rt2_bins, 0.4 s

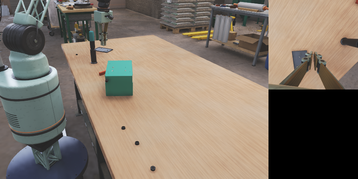R 719 47 96, 0 8 -100, -99 16 1, 6. Base. Camera -607 -960 538, 78 43 -46, 48 -88 0

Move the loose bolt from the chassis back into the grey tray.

0 172 176 106 129 127 128 245 128 128 128
